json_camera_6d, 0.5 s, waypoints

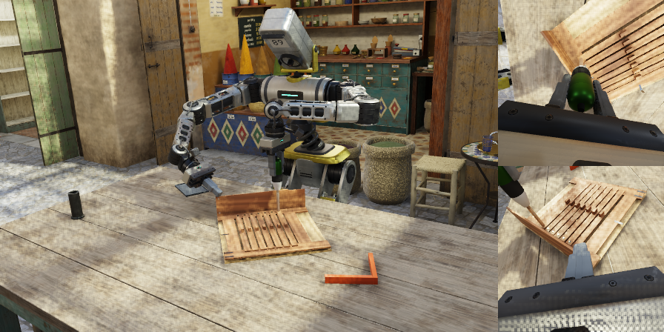R -106 89 1635, 70 62 -35, -61 27 -75, 0. L 92 16 1610, 5 95 29, -60 27 -75, 35. Base. Camera 677, -6 -95 -30
{"right": {"position": [-0.106, 0.089, 1.635], "rotation": [0.366, -0.737, -0.568, -0.608, 0.272, -0.746], "gripper": 0.000}, "left": {"position": [0.092, 0.016, 1.610], "rotation": [0.797, 0.138, -0.588, -0.601, 0.266, -0.753], "gripper": 0.035}, "base": [0.000, 0.000, 0.000]}

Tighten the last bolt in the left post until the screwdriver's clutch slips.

{"right": {"position": [-0.105, 0.094, 1.637], "rotation": [0.372, -0.730, -0.573, -0.606, 0.277, -0.746], "gripper": 0.000}, "left": {"position": [0.092, 0.022, 1.612], "rotation": [0.797, 0.138, -0.588, -0.601, 0.271, -0.752], "gripper": 0.026}, "base": [0.000, 0.000, 0.000]}
